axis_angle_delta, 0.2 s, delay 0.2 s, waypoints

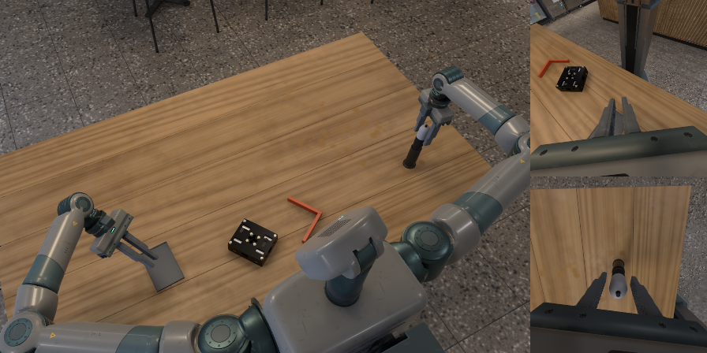R 503 -673 170, 0 1 -100, -99 16 0, 56. L 465 320 183, -49 -47 -73, -71 71 2, 15. Base. Camera -162 278 1403, 50 -26 -83, -45 -90 1

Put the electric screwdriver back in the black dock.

right position: 0.0 0.0 7.0; rotation: -0.76 0.41 0.50 0.8
left position: 0.0 0.0 0.0
base: 0.0 0.0 0.0
